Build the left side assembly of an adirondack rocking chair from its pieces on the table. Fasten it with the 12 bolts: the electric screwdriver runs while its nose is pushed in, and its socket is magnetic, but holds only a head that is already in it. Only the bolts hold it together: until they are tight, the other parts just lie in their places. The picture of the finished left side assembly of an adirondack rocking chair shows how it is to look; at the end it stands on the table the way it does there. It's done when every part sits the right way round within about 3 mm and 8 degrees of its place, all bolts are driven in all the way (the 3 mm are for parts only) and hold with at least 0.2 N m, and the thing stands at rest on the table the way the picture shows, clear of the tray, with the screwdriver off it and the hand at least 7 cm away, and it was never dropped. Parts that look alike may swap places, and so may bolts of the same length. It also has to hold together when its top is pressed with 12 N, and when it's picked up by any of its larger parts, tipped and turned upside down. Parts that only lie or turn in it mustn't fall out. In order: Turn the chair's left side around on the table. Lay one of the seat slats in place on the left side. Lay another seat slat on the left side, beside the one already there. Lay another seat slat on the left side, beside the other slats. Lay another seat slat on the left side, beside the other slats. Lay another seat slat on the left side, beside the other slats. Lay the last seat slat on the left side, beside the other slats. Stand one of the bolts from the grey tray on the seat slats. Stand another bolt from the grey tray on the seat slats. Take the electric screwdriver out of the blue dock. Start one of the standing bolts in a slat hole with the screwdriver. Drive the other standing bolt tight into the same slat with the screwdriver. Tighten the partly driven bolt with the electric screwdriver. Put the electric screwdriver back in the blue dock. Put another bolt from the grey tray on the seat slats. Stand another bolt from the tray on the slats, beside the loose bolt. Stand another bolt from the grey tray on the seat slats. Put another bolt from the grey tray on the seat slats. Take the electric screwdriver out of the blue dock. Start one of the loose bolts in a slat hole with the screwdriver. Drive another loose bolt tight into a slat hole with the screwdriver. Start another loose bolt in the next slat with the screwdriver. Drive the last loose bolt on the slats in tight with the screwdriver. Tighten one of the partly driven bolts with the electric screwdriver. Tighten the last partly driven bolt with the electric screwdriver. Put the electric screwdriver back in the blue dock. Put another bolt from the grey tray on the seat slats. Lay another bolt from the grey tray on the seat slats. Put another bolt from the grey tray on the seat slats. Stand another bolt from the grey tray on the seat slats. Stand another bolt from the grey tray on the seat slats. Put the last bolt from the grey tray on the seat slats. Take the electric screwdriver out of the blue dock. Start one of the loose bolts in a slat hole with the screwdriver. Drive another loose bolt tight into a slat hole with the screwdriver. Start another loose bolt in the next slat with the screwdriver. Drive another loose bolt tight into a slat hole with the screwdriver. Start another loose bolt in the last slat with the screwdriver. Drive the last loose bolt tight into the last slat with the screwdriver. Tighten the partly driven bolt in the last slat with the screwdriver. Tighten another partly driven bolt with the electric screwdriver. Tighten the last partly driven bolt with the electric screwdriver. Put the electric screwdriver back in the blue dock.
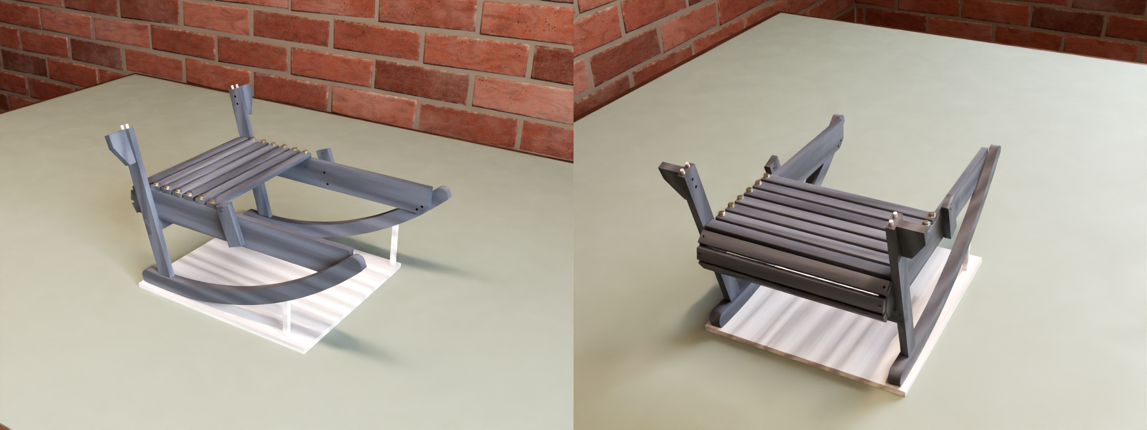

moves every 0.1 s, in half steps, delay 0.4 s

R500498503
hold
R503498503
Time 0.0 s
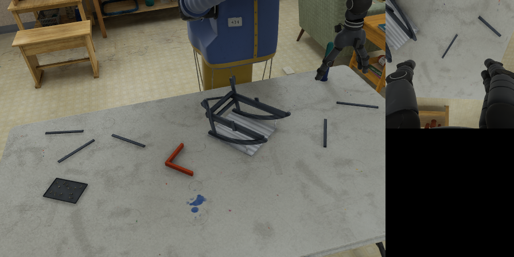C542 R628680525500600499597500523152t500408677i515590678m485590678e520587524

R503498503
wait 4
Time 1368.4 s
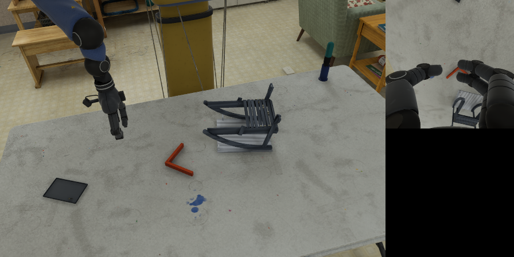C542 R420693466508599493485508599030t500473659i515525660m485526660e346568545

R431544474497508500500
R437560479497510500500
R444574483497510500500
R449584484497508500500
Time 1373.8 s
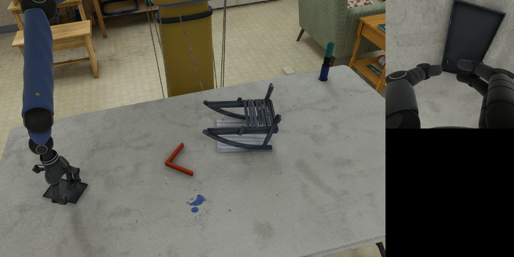C542 R364752446507600496511504599030t500473659i515525660m485526660e356605543

R504496507510498504500
R510498507
R500502511
R500504514e506516505
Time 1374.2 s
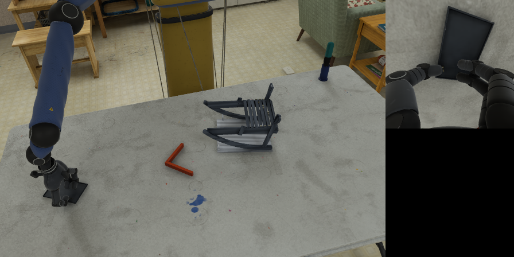C542 R361755448503599515509485598030t500473659i515525660m485526660e380614535

R502500513
R503498514
R503498517
R503498517
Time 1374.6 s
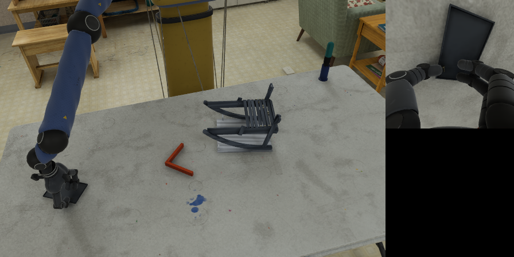C542 R362756448502598518508482598030t500473659i515525660m485526660e394624534

R502498518t500499501
R503500520
R502500521
R502500524
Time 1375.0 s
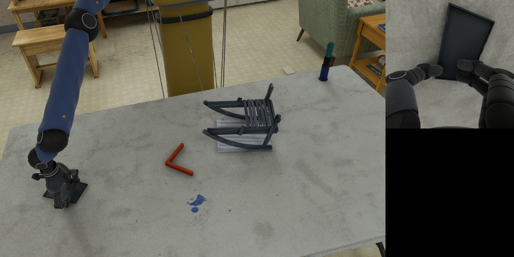C542 R362757449501598517508482598030t500473658i515525660m485526660e392622534

R501498525t500499502
R501498525
R501492520
R500486514
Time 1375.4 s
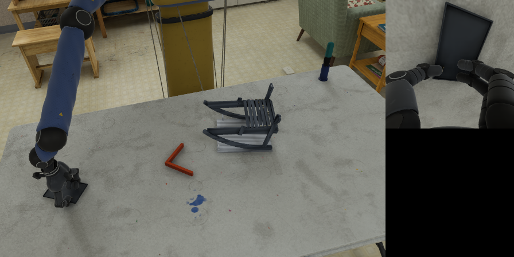C542 R362757450501599517508483598030t500473658i515525660m485526660e389620534

R502484510
R500482508t500501499
R500486508
hold
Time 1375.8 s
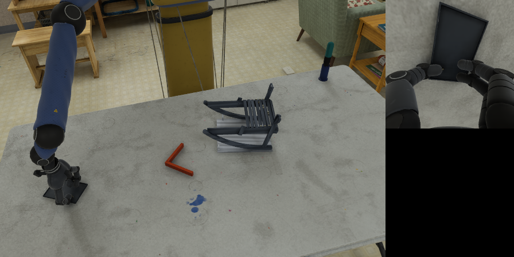C542 R362756452501599517508483598031t500472659i515525660m485526660e382616534

hold
hold
hold
hold
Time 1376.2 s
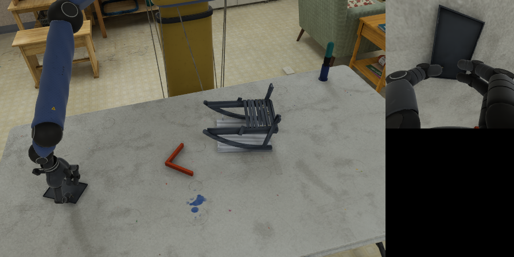C542 R362754452501598517508483598030t500473659i515525660m485526660e380613534

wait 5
R502496507499502501500
R502494507496502502500
R499494507493504502500
R499494504489506500500
R500492500483508500500
R500488494479510502500
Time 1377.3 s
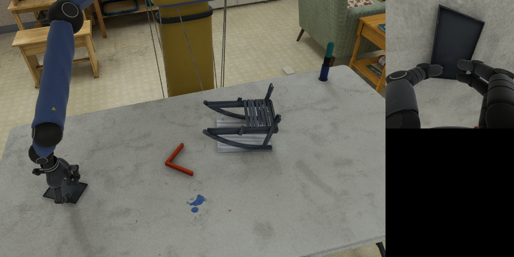C542 R362754452501598517508482598030t500473659i515525660m485526660e380613534

R501488493480510503500
R503490494482508502500
R504490496486506500500
R501490499490506499500
